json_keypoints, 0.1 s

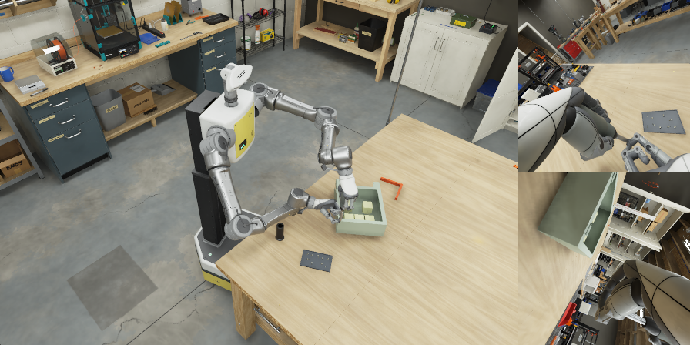R 700 -163 198, 84 -48 -26, 50 86 4, 0, tips 19 46 122, 20 57 123, 7 48 69, -11 46 61. L 702 -165 321, -2 8 -100, -67 74 7, 22, tips 15 -30 133, 26 -69 135, 7 -69 134, -11 -46 61. Base. Camera 844 -1337 1554, -32 66 -68, 91 42 -1
{"right": {"points": [599.6, -105.8, 229.4, 695.4, -171.6, 197.9, 705.4, -154.3, 198.8], "thumb": [18.8, 45.5, 122.2], "index": [20.0, 56.6, 122.8], "middle": [7.4, 47.8, 68.8], "ring": [-11.2, 45.7, 61.4]}, "left": {"points": [704.1, -174.5, 440.8, 688.1, -149.7, 322.6, 716.4, -180.8, 319.8], "thumb": [15.3, -30.4, 133.1], "index": [25.5, -68.8, 134.6], "middle": [6.9, -68.6, 133.9], "ring": [-11.1, -46.3, 60.7]}, "base": [0.0, 0.0, 0.000]}

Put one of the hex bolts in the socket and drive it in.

{"right": {"points": [599.3, -108.5, 230.1, 695.1, -174.4, 198.7, 705.2, -157.1, 199.6], "thumb": [20.8, 48.5, 121.2], "index": [19.8, 53.0, 121.5], "middle": [7.3, 47.9, 68.8]}, "left": {"points": [703.8, -174.8, 441.8, 692.9, -155.6, 323.1, 711.0, -175.6, 321.3], "thumb": [8.3, -65.5, 118.1], "index": [23.1, -52.5, 128.5], "middle": [5.9, -53.8, 127.3], "ring": [-10.9, -45.6, 60.6]}, "base": [0.1, -0.1, 0.001]}
